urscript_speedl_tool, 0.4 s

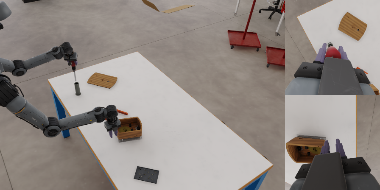R -158 1370 1222, 1 100 0, -88 1 -48, 24. L -517 1204 1818, 1 90 43, 100 0 -3, 40. Base. Camera 2277, 2 64 77, 100 -3 0

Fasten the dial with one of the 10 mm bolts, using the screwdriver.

speedl(in_tool([0.000, 0.000, 0.000, 0.00, 0.00, 0.00]), a=5) # right
rq_move(190) # right
speedl(in_tool([-0.071, 0.008, -0.032, -0.14, 0.05, 0.20]), a=5) # left
rq_move(254) # left
set_base([0.000, 0.000, 0.000])
